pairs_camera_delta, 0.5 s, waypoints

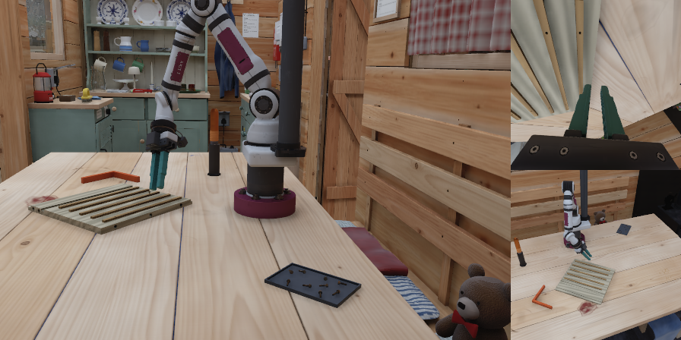R -256 38 1213, -4 94 -34, 81 -17 -57, 16. Camera 1149, 2 -98 -22

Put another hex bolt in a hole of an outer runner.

position x=+97 y=+34 z=-151 rotation rx=+0.9 ry=+19.0 rz=-25.9
